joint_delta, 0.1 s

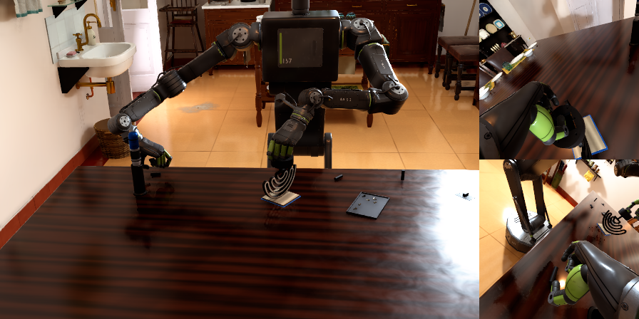R joints 19 58 -13 52 89 -102 -123, 320 -526 24, -7 -1 -100, -16 99 0, 28, tips 16 17 107, 16 77 107, 6 44 74, -10 40 66, -21 39 60. L joints 57 19 -71 95 39 -60 44, 501 -70 145, 0 -19 -98, -84 53 -10, 12, tips 17 -28 107, 18 -66 108, 6 -44 73, -10 -39 64, -22 -40 57. Torso joints 453. Base. Camera 2046 0 828, -91 -11 -40, -11 99 -4

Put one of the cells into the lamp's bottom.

R500500500500500500500501t500499500i500500500m500500501r500500500l500500499 L501500500500501499500500t500500500i500500500m500500501r500500501l500500500
